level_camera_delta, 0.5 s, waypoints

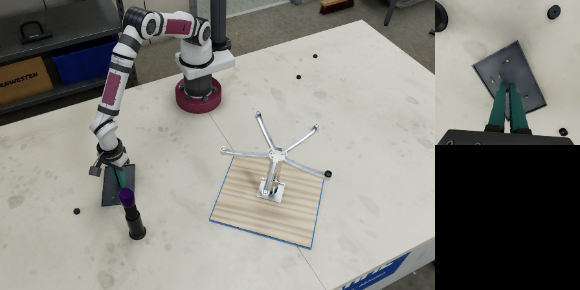R -296 997 720, 0 100 -1, -90 0 45, 6. Camera 1014, 0 75 66, 100 0 0

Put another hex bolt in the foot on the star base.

R501492500499500500494
